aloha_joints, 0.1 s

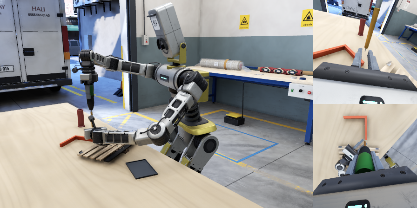R joints 101 24 -83 80 99 -103 87, 492 -100 1021, 0 0 -100, -50 -86 0, 37. L joints 46 16 -60 66 128 -49 91, 491 -90 834, 0 -99 -17, -100 0 0, 18. Torso joints 352. Base. Camera 666 1271 1306, -36 -90 -24, -93 37 -1
[0.801, 0.288, -1.047, 1.158, 2.242, -0.862, 1.585, 0.16, 1.765, 0.419, -1.452, 1.389, 1.720, -1.802, 1.524, 0.34, 0.352, 0.000, 0.000, 0.000]

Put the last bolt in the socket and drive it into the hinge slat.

[0.797, 0.297, -1.045, 1.167, 2.242, -0.864, 1.586, 0.16, 1.772, 0.416, -1.448, 1.383, 1.723, -1.809, 1.522, 0.00, 0.352, 0.000, 0.000, 0.000]
